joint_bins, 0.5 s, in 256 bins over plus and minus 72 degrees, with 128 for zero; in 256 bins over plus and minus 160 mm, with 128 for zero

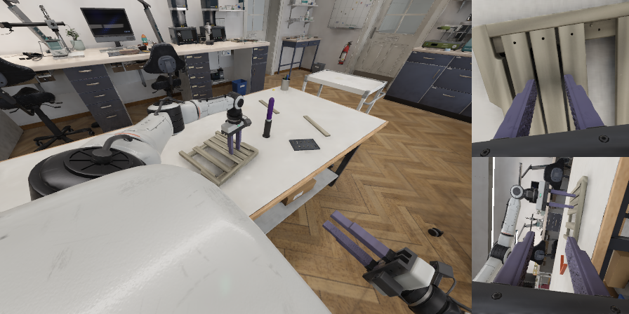R joints 55 33 -87 82 -3 41 -32, 450 82 899, 0 100 1, 0 1 -100, 46. L joints 62 64 -64 54 80 -83 92, 474 592 801, -1 1 -100, -97 -23 0, 42. Torso joints 342. Base. Head 55 42. Camera 118 69 1318, 43 61 -67, 82 -57 0

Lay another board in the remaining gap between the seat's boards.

128 128 128 128 128 128 128 92 136 136 131 136 124 117 123 107 128 128 128 128 128 128
